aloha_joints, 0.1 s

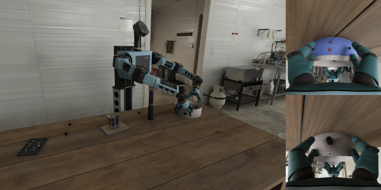R joints 79 21 -106 65 -55 51 19, 532 -4 815, -8 56 -82, -99 -14 0, 90, tips 19 -53 131, 19 53 131, -19 54 131, -19 -54 131. L joints 48 58 -64 87 -78 62 23, 501 221 816, 8 -57 -82, 99 14 0, 90, tips 19 53 131, 19 -53 131, -19 -55 131, -19 54 131. Torso joints 681. Base. Camera 1016 -1144 1320, -59 75 -30, 78 62 2
[0.843, 1.006, -1.116, 1.524, -1.368, 1.075, 0.406, 0.80, 0.019, 0.053, 0.131, 0.019, -0.053, 0.131, -0.019, -0.055, 0.131, -0.019, 0.054, 0.131, 1.387, 0.374, -1.852, 1.143, -0.965, 0.882, 0.326, 0.81, 0.019, -0.053, 0.131, 0.019, 0.053, 0.131, -0.019, 0.054, 0.131, -0.019, -0.054, 0.131, 0.681, 0.000, 0.000, 0.000]

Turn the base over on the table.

[0.860, 1.019, -1.110, 1.564, -1.372, 1.083, 0.449, 0.81, 0.019, 0.053, 0.131, 0.019, -0.053, 0.131, -0.019, -0.051, 0.132, -0.019, 0.053, 0.131, 1.415, 0.384, -1.851, 1.183, -0.967, 0.883, 0.359, 0.81, 0.019, -0.053, 0.131, 0.019, 0.053, 0.131, -0.019, 0.053, 0.131, -0.019, -0.053, 0.131, 0.681, 0.000, 0.000, 0.000]
